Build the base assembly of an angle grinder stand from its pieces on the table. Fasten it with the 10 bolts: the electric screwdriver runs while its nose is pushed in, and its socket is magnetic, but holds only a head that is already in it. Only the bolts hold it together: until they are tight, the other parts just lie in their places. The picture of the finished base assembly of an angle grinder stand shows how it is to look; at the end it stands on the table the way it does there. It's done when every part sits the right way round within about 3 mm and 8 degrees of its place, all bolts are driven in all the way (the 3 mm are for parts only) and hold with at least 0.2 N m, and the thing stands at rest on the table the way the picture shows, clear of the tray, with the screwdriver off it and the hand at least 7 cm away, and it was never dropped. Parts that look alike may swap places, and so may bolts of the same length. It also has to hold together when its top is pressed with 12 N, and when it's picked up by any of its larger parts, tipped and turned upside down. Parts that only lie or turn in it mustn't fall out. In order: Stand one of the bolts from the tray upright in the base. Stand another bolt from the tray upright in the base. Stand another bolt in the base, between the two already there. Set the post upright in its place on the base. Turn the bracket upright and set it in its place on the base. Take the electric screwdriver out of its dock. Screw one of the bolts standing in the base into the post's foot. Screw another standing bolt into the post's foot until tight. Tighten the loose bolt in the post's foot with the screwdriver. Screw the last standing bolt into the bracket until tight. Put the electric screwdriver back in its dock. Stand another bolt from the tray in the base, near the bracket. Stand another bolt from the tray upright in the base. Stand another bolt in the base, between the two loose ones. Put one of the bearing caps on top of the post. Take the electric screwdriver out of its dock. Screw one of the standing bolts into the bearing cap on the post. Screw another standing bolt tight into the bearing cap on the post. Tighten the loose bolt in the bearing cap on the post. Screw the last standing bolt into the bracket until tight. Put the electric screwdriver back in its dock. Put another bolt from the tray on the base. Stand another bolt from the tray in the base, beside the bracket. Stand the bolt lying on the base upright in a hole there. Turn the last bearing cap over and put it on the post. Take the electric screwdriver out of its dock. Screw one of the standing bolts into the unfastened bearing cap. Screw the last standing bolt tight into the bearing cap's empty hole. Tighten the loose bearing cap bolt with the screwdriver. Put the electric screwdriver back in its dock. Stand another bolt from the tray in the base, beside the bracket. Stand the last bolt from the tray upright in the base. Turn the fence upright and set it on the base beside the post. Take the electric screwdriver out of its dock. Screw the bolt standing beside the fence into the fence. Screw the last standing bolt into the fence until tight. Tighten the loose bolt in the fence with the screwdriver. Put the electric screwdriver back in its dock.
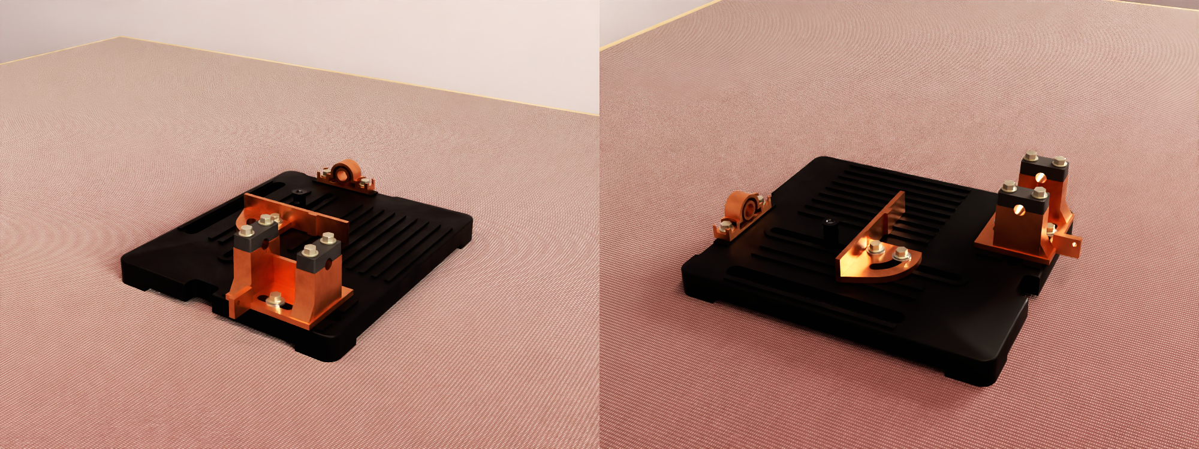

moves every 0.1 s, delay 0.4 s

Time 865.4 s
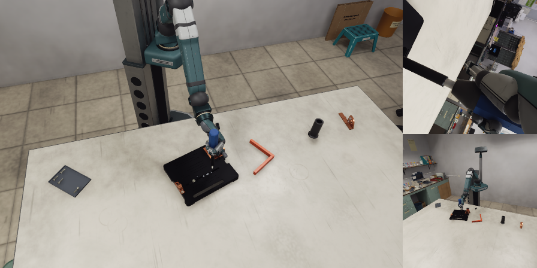C549 R506711407465541416592499461000t565596579i521534582m505528568e479621518

R503494544500497500500
R503498548501497500500
R502501547501497500500
R502503542500497500500
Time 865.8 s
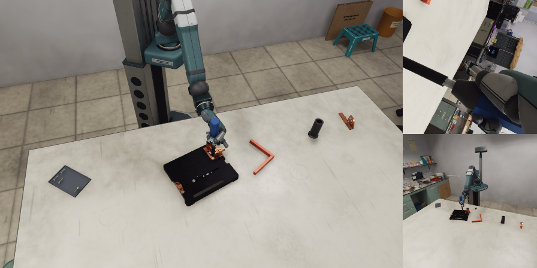C549 R507703415467541415593499463000t565596579i521534582m505528568e478613526

R502504532500497500500
R501505519
R500505509
hold
